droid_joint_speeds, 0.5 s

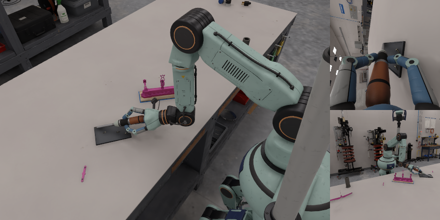R joints -3 53 124 152 76 15, 521 142 48, 81 49 -32, -43 11 -90, 22, tips 0 -27 145, 12 7 143, -15 7 142. Torso joints 253. Base. Camera -11 582 836, 42 -55 -73, -80 -60 -1

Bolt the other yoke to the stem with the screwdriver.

[0.13, -0.13, 0.10, -0.25, 0.02, 0.25, 0.95, 0.000, 0.000, 0.000, 0.000, 0.000, 0.000, 0.002, 0.000, -0.004, 0.000, 0.000, 0.000, 0.000]
